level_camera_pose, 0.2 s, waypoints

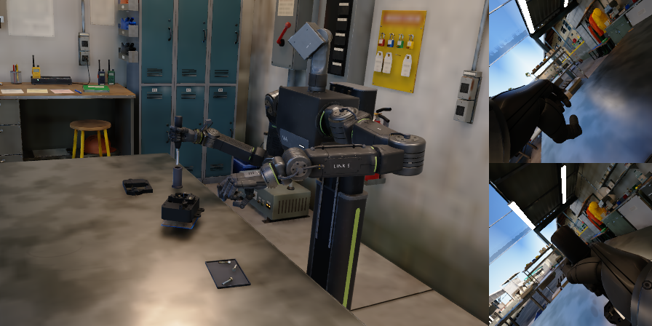R -271 449 1908, -40 -7 -91, -90 -16 41, 0, tips 31 54 86, 16 29 61, 5 27 61, -7 24 58, -18 23 58. L -13 442 1126, -42 91 -3, 90 42 6, 9, tips 15 -24 90, 15 -55 92, 5 -37 62, -8 -34 55, -18 -33 50. Base. Camera 699, 2 28 96, 100 -6 0
R432612727460493409410484541000t500500500i500500500m500500500r500500500l500500500 L497610531458591497590542506009t500500500i500500500m500500500r500500500l500500500 B500500500

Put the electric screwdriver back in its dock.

R433615727460494409410484541000t497509494i502509481m500511485r498513484l499512480 Lt500499501l500500499
